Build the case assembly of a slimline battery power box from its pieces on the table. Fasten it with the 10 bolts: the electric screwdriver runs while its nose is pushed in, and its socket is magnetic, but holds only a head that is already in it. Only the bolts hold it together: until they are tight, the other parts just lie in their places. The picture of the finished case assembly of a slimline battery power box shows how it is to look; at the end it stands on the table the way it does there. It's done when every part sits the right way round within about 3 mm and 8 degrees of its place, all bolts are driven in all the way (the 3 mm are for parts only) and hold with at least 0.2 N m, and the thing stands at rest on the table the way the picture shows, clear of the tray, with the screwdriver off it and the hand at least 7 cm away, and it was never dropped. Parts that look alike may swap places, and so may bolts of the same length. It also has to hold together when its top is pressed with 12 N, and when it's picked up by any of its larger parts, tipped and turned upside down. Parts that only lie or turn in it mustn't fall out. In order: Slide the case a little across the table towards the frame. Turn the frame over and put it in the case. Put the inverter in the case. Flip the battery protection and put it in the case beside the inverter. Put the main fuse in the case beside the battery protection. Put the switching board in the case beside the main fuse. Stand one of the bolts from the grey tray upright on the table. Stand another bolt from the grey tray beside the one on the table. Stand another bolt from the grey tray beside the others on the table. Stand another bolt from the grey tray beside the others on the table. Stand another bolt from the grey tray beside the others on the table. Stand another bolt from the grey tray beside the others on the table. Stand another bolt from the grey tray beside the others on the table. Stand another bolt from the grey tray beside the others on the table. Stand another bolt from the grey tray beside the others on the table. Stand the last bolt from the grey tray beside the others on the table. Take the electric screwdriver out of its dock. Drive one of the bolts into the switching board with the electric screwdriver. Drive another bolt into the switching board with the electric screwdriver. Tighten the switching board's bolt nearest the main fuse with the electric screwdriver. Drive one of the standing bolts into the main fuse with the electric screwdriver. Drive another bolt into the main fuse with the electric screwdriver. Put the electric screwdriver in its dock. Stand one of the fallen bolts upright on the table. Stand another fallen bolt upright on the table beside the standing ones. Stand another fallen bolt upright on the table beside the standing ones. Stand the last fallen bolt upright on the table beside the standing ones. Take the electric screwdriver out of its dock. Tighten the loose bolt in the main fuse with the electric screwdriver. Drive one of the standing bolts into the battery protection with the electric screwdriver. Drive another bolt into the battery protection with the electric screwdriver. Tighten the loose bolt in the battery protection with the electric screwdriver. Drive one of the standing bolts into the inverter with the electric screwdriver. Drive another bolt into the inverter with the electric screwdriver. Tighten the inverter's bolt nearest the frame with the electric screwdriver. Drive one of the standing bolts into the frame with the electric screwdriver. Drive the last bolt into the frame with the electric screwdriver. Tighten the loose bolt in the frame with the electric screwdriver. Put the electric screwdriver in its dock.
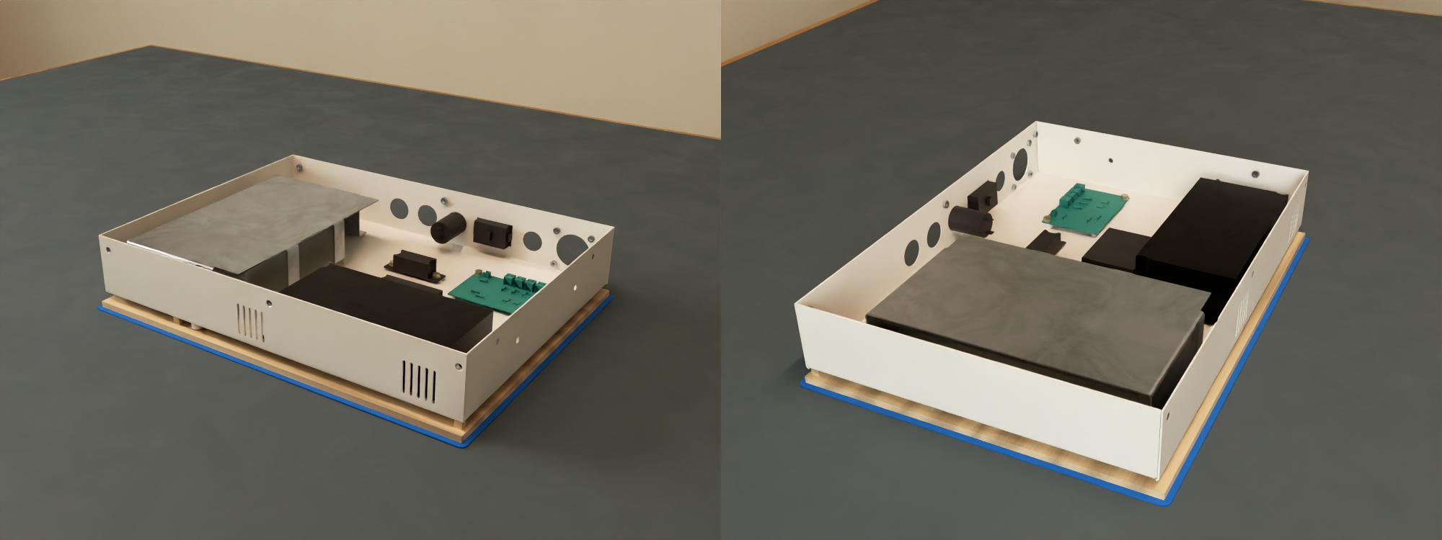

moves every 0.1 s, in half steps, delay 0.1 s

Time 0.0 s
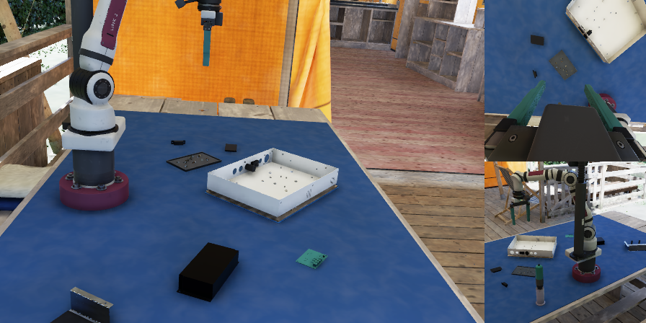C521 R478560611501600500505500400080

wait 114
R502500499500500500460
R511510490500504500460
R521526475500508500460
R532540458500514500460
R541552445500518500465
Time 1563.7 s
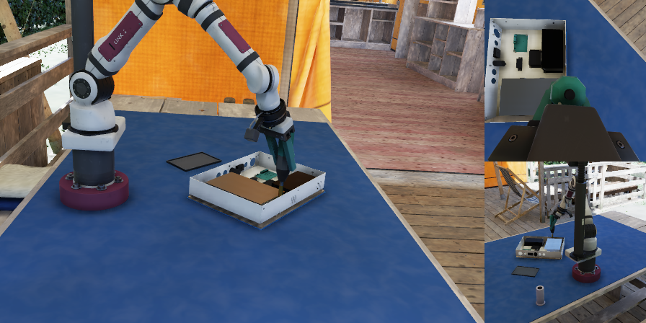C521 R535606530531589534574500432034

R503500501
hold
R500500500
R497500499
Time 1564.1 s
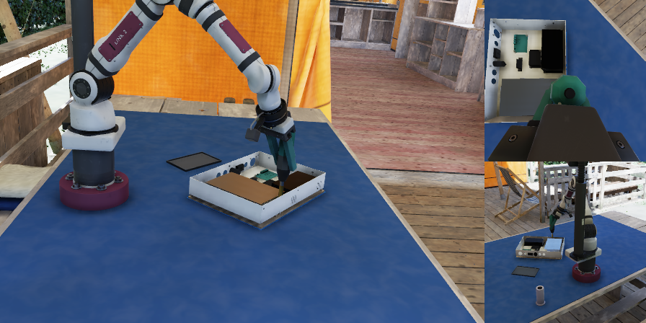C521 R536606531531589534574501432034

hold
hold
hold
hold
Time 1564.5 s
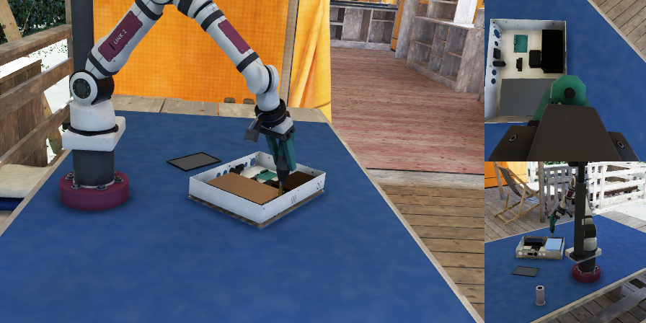C521 R535606531532588535574500432034

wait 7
R497500499
R499502498
hold
R502502499
hold
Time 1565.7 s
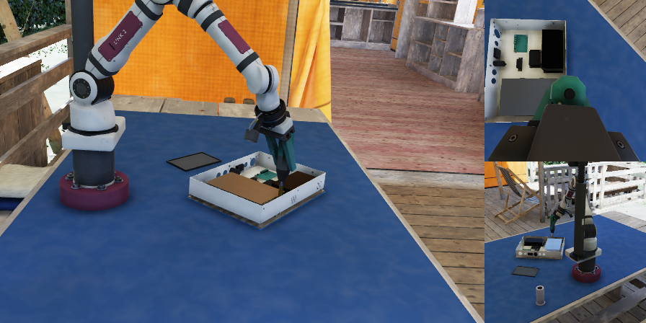C521 R535606530532588535574501432034

R503500501
R501500502
hold
R499500503
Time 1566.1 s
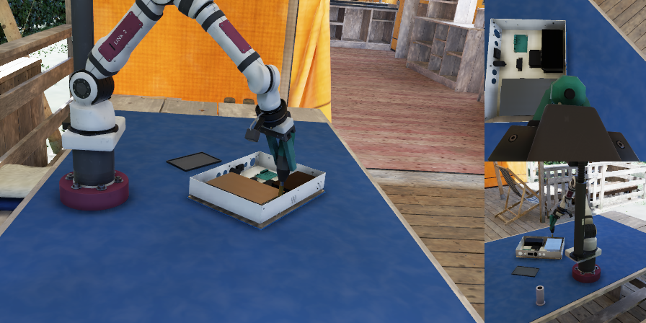C521 R535606531531589534574501432034

R498500501
hold
R497500499
R500500500
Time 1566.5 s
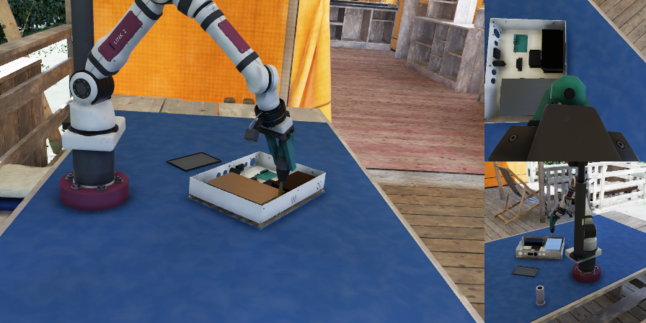C521 R535606531532588534574500432034

hold
hold
hold
hold
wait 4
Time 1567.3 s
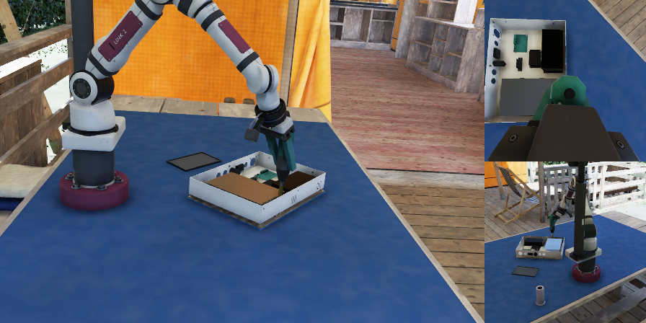C521 R535606531531588535574500432034

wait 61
R500502500
hold
R500504500
R501506502
R501506502
hold
hold
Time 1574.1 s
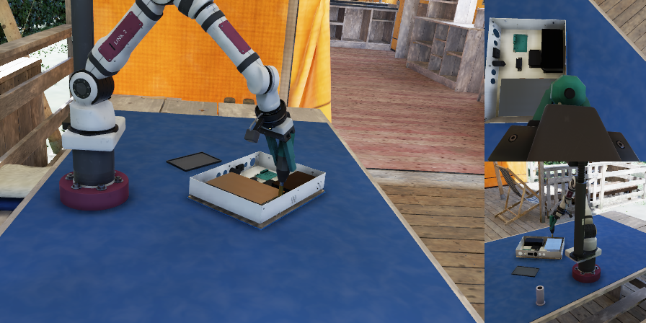C521 R535606531531589534574500432034

R501506502
hold
R500504500500500500500
R500504500
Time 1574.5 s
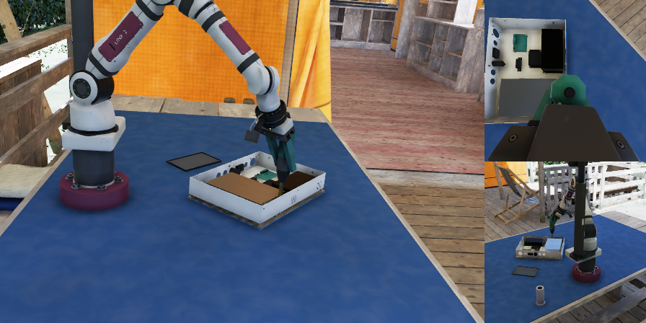C521 R536607531531589534574500432034

hold
hold
hold
hold
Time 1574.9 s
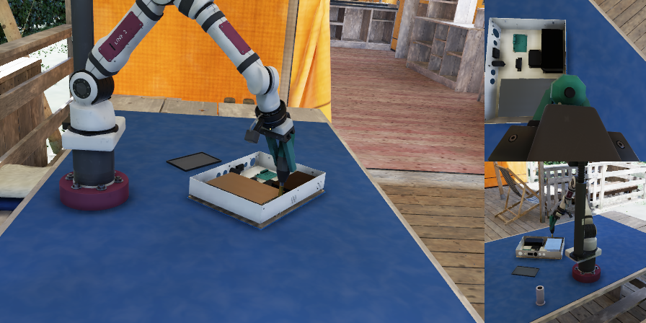C521 R536607531531588534574500432034

hold
R500502500
R500498500
R497496499
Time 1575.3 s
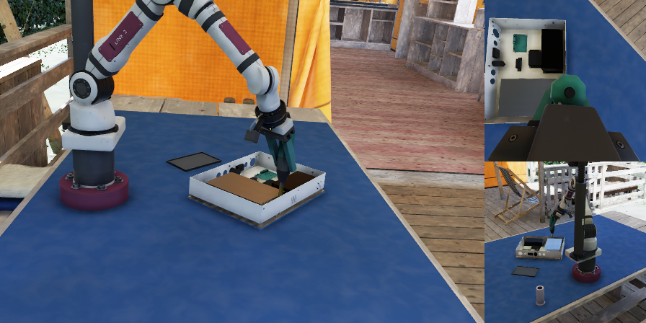C521 R536606531531588534574500432034

hold
hold
R500500500
hold
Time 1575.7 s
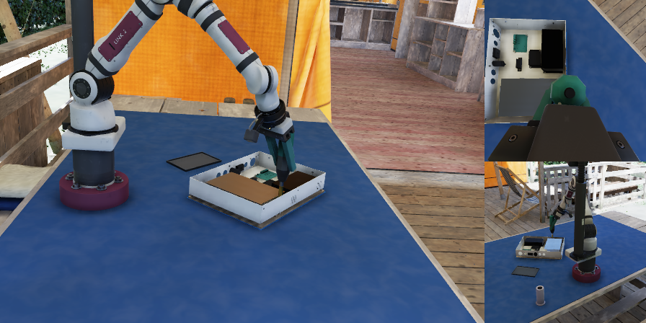C521 R535606531532588534574500432034

hold
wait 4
R500502500
R500506500
hold
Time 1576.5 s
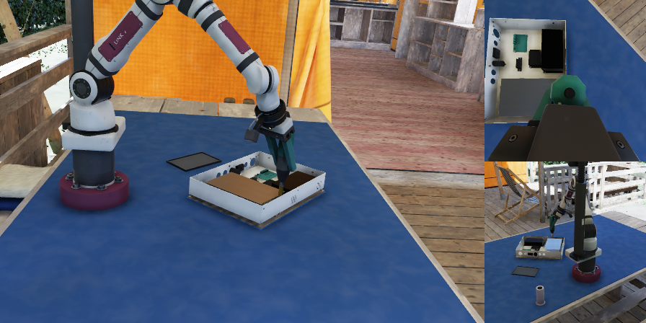C521 R535606531532588534574500432034

R498504501
R498504501
R500506500
hold
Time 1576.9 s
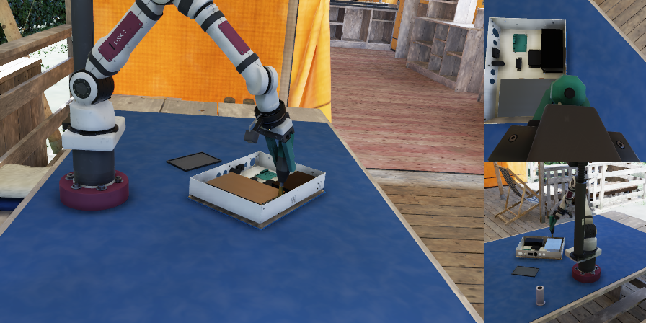C521 R535607531532588534573500432034

hold
hold
hold
hold
